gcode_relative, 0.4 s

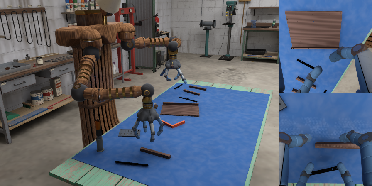R 674 -478 109, 0 0 -100, 72 -69 0, 104, tips 0 -62 179, 62 0 179, 0 62 179, -62 0 179. L 539 200 250, 0 0 -100, -42 -91 0, 32, tips 0 26 163, 146 0 158, 0 -26 163, -146 0 158. Base. Camera 1345 -1688 866, -48 81 -33, 86 50 -3

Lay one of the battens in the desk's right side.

T1 G91 G1 X50.9 Y19.9 Z-28.2 A-0.2 B0.1 C-0.7 S104.5
T2 G91 G1 X0.8 Y0.8 Z-0.6 A0.0 B0.0 C0.0 S32.6
